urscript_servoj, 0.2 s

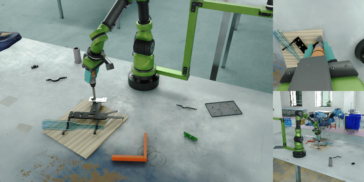R joints 0 -1 -14 125 -40 64 77, 280 -140 164, -3 -31 -95, -100 9 1, 35. Camera 1054 430 787, -73 -33 -60, -41 91 0
servoj([-0.0030, -0.0090, -0.2488, 2.1895, -0.6916, 1.1098, 1.3358])
rq_move(160)

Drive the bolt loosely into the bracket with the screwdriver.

servoj([-0.0020, -0.0155, -0.2498, 2.1954, -0.6862, 1.1036, 1.3343])
rq_move(254)
